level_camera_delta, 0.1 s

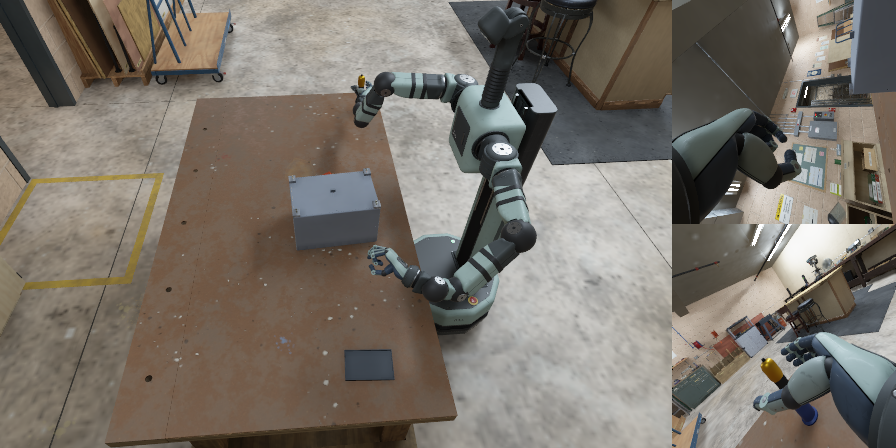R 114 1038 1798, -46 6 89, 89 -2 46, 66, tips 13 0 105, 17 79 106, 3 78 105, -10 79 102. L 91 970 718, -94 34 8, 18 68 -71, 6, tips 14 -26 91, 15 -53 92, 5 -37 62, -9 -34 55. Base. Camera 1251, 0 75 67, 100 0 0

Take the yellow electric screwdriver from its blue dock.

R522522538507510504500t500500500m500500500r500500500 L500500500500500500499t500500500i500500500m500500500r500500500 B500500500
